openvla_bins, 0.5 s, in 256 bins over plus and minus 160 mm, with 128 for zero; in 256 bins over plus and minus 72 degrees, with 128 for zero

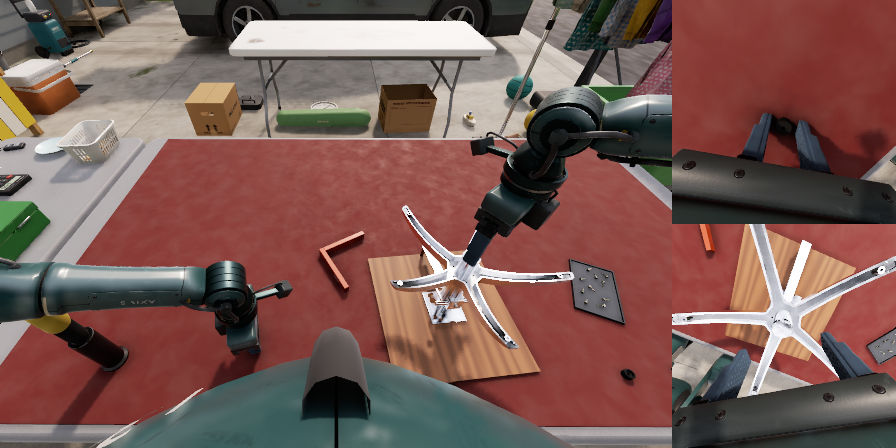R 250 30 475, -1 68 73, 78 -45 43, 88. L -169 237 602, 1 68 73, 25 71 -66, 32. Base. Head 0 47. Camera 615, 0 -68 -73

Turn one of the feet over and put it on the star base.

128 128 128 128 128 128 205 128 124 127 128 128 128 65 128 128 128 128 128
